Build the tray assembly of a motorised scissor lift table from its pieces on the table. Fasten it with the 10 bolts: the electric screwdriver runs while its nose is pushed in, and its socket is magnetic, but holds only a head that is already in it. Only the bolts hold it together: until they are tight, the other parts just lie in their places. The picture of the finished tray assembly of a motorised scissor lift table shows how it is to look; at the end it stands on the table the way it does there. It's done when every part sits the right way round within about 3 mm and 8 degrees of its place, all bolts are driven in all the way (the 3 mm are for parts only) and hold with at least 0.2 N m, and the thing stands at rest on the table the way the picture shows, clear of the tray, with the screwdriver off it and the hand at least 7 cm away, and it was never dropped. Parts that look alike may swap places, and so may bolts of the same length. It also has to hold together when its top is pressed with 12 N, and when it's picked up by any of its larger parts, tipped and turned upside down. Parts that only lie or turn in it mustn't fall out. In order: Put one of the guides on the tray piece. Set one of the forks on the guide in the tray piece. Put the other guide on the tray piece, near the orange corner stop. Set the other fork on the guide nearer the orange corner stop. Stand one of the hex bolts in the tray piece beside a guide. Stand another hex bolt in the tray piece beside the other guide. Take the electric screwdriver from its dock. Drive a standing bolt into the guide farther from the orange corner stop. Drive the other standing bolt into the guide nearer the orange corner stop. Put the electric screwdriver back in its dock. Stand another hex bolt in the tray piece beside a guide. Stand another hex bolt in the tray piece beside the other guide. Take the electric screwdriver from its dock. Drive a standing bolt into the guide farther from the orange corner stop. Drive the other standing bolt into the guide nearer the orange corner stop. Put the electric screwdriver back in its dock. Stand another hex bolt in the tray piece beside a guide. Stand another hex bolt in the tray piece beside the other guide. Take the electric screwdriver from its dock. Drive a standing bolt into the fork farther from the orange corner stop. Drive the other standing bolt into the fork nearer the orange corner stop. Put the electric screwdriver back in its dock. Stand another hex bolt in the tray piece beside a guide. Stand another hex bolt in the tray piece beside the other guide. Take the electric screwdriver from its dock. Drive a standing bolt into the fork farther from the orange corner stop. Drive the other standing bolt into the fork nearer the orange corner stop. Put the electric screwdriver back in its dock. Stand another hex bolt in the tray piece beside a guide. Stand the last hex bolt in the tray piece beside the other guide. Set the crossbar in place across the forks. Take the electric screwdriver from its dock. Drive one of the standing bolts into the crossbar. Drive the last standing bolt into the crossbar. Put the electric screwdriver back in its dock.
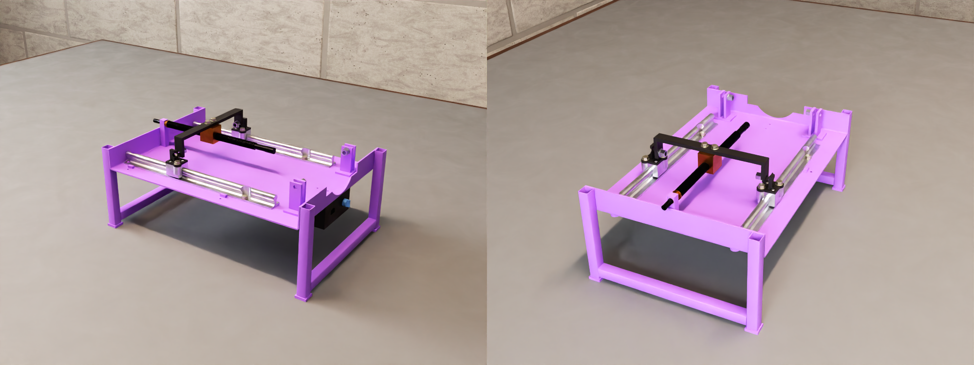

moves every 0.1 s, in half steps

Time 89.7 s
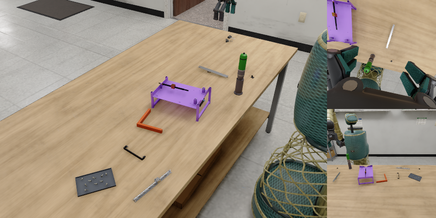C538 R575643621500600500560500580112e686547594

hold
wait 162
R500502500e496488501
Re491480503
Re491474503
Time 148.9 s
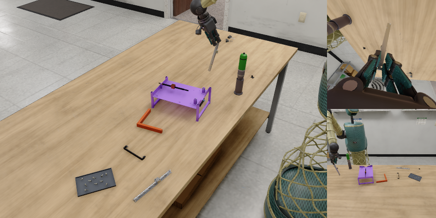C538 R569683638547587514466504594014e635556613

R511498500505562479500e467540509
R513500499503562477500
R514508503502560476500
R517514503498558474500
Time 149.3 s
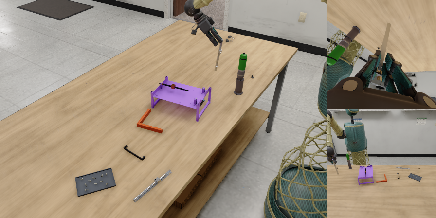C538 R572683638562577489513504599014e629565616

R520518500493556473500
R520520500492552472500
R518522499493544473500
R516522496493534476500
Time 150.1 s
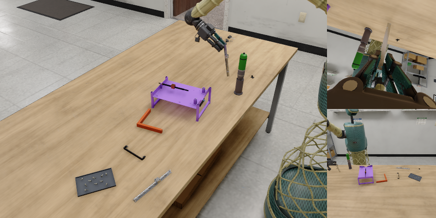C538 R578691637568554450560500580014e623583629

hold
R501500499
hold
R500500500499500499500
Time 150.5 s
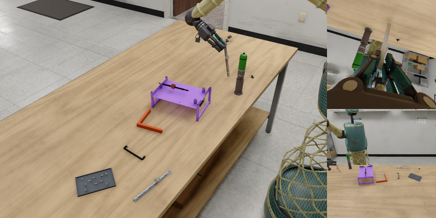C538 R578692637568554449560500580014e624583629

hold
hold
hold
R500504500
R500508500
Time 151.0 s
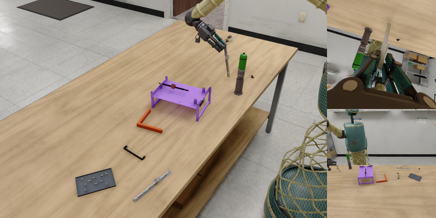C538 R578692637568553449560500580014e623584630

R499510499
R499510499
R500510497
R501510499
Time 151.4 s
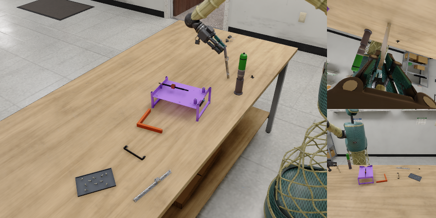C538 R578695637568553449560500580014e622586630

R500510500
R500510500
R501498499
hold
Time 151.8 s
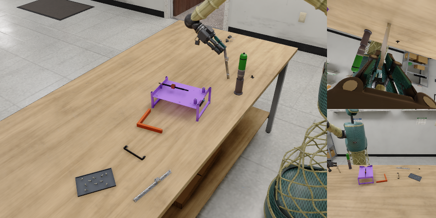C538 R578695637568553449560500580014e622587630

hold
hold
hold
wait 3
R497500500
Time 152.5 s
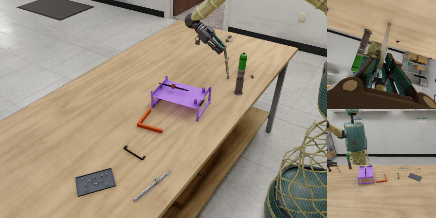C538 R578695637568553449560500580014e622586630

R494502503
R491504505
R489506508501500501500
R480508514504500504500
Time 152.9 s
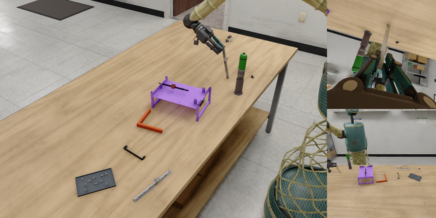C538 R576696639568553449560500580014e621588630

R471510516506500506500
R467514521507500510500
R463516525508500514500
R461518529512500519500
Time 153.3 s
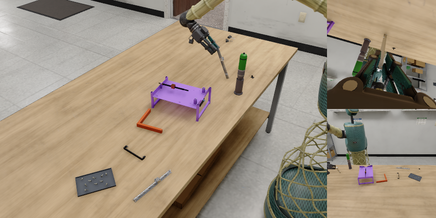C538 R568699644564561453560500580015e619593631

R458522532515500522500
R460526530518500524500
R461532529519500529500
R464536526521500530500
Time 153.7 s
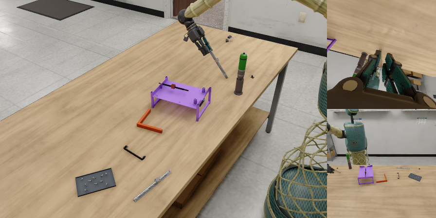C538 R560704650554575460560500580015e619593630

R468538525522502532500
R470540523523502533500
R473540521523500533500
R476542518525500532500
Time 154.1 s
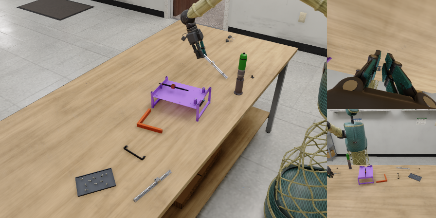C538 R553714656532591476560500580015e620589628

R478544518523500530500
R481546515522500532500
R484546512519500529500
R487544510518500524500
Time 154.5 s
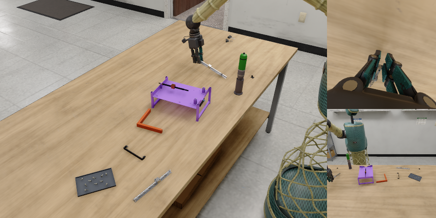C538 R548724659513599490560500580015e620586626

R491542505517500520500
R494536503514500517500
R496530501510500513500
R496522501507500510500
